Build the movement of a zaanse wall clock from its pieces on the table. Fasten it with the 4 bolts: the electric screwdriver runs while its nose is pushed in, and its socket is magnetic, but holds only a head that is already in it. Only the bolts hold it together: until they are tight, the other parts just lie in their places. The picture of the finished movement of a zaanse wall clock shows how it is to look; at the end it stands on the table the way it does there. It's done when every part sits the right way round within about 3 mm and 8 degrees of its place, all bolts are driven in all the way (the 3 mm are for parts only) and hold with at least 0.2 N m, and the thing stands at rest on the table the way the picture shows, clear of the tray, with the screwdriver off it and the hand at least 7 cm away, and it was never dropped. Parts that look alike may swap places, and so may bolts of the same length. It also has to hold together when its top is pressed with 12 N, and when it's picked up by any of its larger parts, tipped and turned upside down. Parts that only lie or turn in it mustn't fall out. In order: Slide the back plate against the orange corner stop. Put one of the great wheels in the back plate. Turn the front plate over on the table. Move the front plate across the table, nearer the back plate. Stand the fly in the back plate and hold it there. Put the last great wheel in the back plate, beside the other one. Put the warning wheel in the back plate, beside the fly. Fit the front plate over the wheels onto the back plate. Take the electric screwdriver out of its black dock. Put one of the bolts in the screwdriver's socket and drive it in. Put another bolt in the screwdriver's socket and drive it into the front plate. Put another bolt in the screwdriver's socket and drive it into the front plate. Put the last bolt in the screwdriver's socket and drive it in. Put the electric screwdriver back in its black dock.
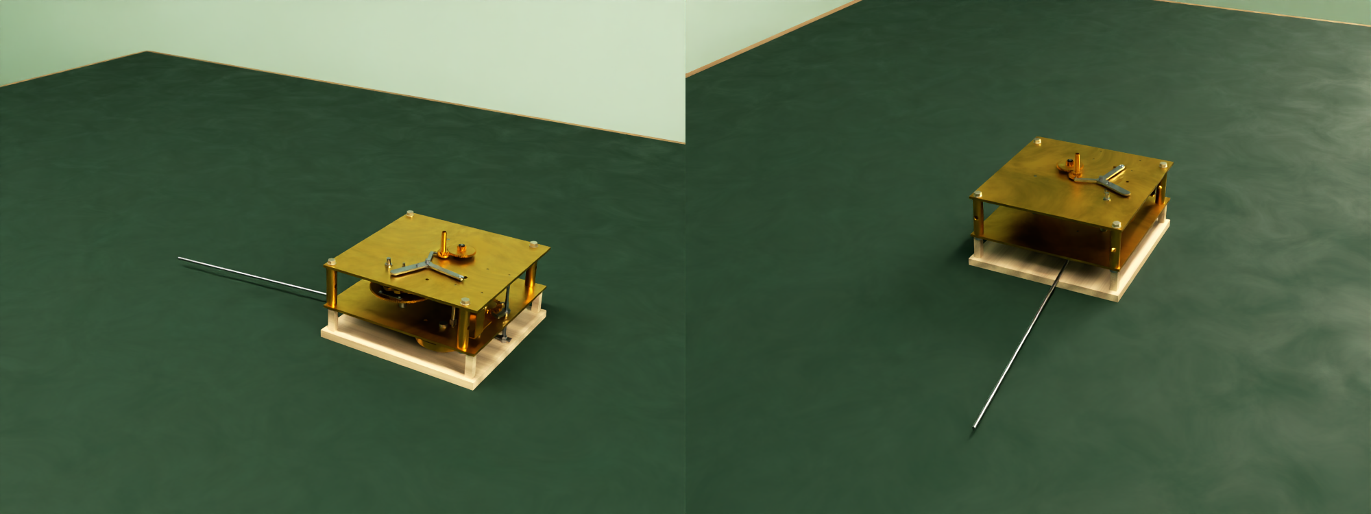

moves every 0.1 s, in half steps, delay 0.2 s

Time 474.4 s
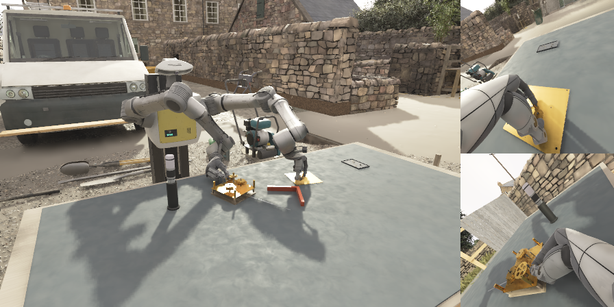C519 R494625529566526429426511434000t517542633i518554635m507549568r489547560e444544561 L583634550519598490444502417019t516474622i518425623m507453580r489457572e548554611

Rt505509497 Lt500499500i500502500r500500499
Rt505509497 Lt500496499i501505498m500500498r500500497
Rt505509497 Lt500497499m500500496
Rt505509497 Lt500496499r500500497
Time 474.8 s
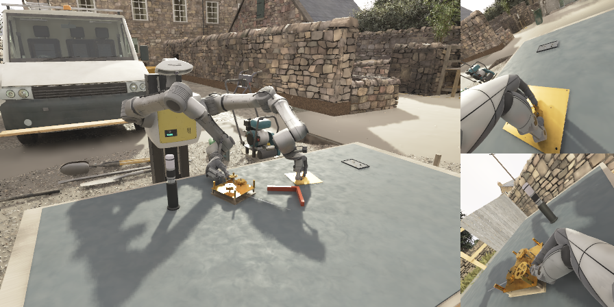C519 R494625529566526429426511434000t517542633i518554635m507549568r489547560e444544561 L583634550519598490444502417016t516472622i518426623m507453580r489457572e548554611

Rt505509497 Lm500500497r500500497
Rt505509497 Lm500500497r500500497
Rt505509497 Lm500500497r500500497
Rt505509497 Lm500500497r500499498
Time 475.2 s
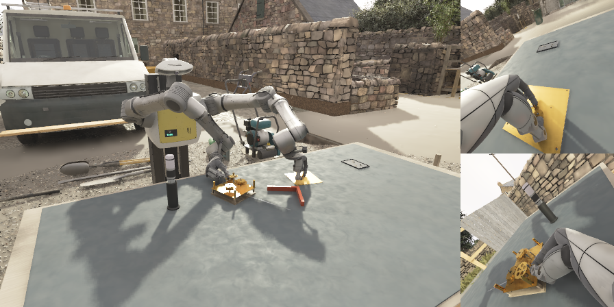C519 R494625529566526429426511434000t517542633i518554635m507549568r489547560e444544561 L583634550519598490444502417015t516471622i518427623m507453576r489457568e548554611

Rt505509497 Lm500499498r500499498
Rt505509497
Rt505509497 Lr500499499
Rt505509497
Rt505509497
Rt505509497 L497500501
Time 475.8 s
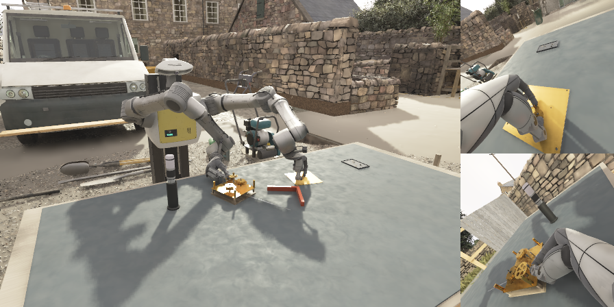C519 R494625529566526429426511434000t517542633i518554635m507549568r489547560e444544561 L583634550519598490444502417016t516471622i518427623m507452572r489455564e548554611

Rt505509497 L497496501
Rt505509497 L497492501
Rt505509497 L497488501
Rt505509497 L496482502i501505499
Rt505509497 L496480502
Rt505509497 L496478502t500496499
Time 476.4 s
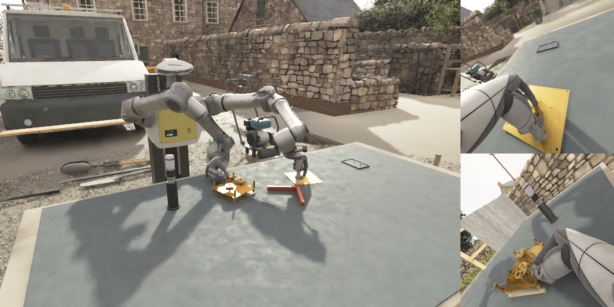C519 R494625529566526429426511434000t517542633i518554635m507549568r489547560e444543561 L583633550519598490444502417015t516471622i518427623m507452572r489455564e548553611

Rt505509497 L497478501i500505498
Rt505509497 L497484501t500495499
Rt505509497 Lt500495499
Rt505509497 Lt500495499
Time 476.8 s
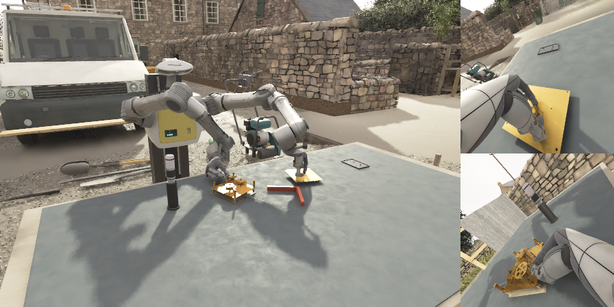C519 R494625529566526429426511434000t517542633i518554635m507549568r489547560e444543561 L583629550519598490444502417015t516471622i518428624m507452572r489455564e548551612

Rt505509497 Lt500495499i501506498
Rt505509497 Lt500495499
Rt505509497 Lt500495499
Rt505509497 Lt500495499
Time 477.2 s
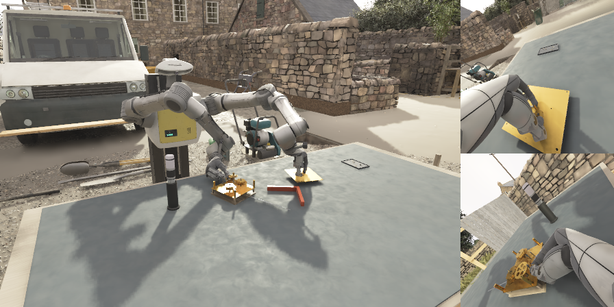C519 R494625529566526429426511434000t517542633i518554635m507549568r489547560e444543561 L583629550519598490444502417015t516471622i518428624m507452572r489455564e548551612

Rt505509497
Rt505509497
Rt505509497
Rt505509497
Rt505509497
Rt505509497
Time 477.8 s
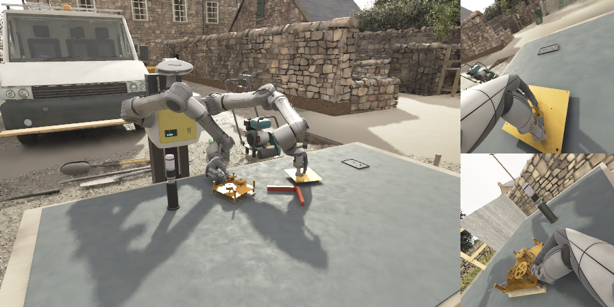C519 R494625529566526429426511434000t517542633i518554635m507549568r489547560e444543561 L583629550519598490444502417015t516471623i518428624m507452572r489455564e548551612

Rt505509497
Rt505509497
Rt505509497
Rt505509497
Rt505509497
Rt505509497
Rt505509497
Rt505509497
Rt505509497
Rt505509497
Rt505509497
Rt505509497
Rt505509497
Rt505509497
Rt505509497
Rt505509497
Rt505509497
Rt505509497
Rt505509497
Rt505509497
Rt505509497
Rt505509497
Rt505509497
Rt505509497
Rt505509497
Rt505509497
Rt505509497
Rt505509497
Rt505509497
Rt505509497
Rt505509497
Rt505509497
Rt505509497
Rt505509497
Rt505509497
Rt505509497
Rt505509497
Rt505509497
Rt505509497
Rt505509497
Rt505509497
Rt505509497
Rt505509497
Rt505509497
Rt505509497
Rt505509497
Rt505509497
Rt505509497
Rt505509497
Rt505509497
Rt505509497
Rt505509497
Rt505509497
Rt505509497
Rt505509497
Rt505509497
Rt505509497
Rt505509497
Rt505509497 L498494503
Rt505509497 L498488503
Rt505509497 L497480501
Rt505509497 L496468499
Rt505509497 L496456499
Rt505509497 L496442499
